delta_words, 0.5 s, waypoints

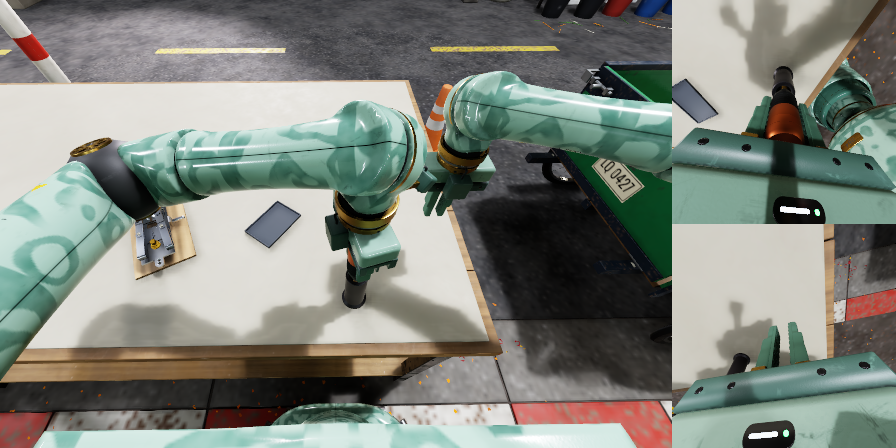R 189 402 322, 0 100 0, 100 0 2, 14. L 34 367 190, 0 100 -1, 28 -1 -96, 36. Base. Camera 523, 0 81 58, 100 0 0

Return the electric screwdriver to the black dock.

R right 0 L down 10 close 10 B500500500
